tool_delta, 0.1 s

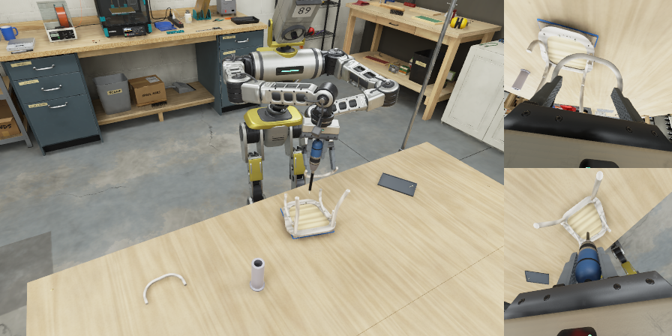R 221 609 892, 0 100 1, -99 0 11, 35. L 271 740 990, 14 79 -59, 97 0 23, 91. Base. Camera 907, 1 60 80, 100 -2 0

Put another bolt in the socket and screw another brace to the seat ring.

R500500499500500500490 L515465514501469499507
